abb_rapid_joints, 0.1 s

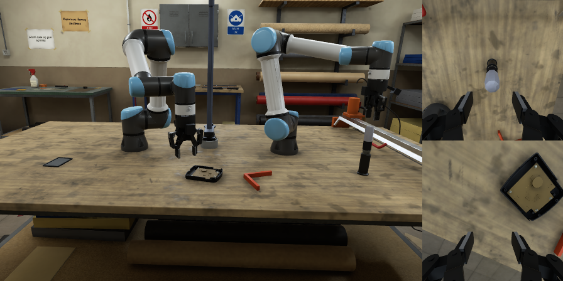R joints 23 18 99 117 90 -6, 543 -66 908, -1 1 -100, -50 87 1, 60. L joints -62 -13 113 101 90 28, 363 710 1032, 1 1 -100, 100 0 1, 62. Camera 1589 66 1260, -96 -3 -28, -4 100 1
T_ROB_R: MoveAbsJ [23.3,18.4,98.5,116.8,90.1,-6.4], vmax, fine, tool0;
T_ROB_R: g_MoveTo 60.2;
T_ROB_L: MoveAbsJ [-62.5,-12.6,112.5,100.6,89.9,27.6], vmax, fine, tool0;
T_ROB_L: g_MoveTo 62.1;

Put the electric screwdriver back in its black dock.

Stop;
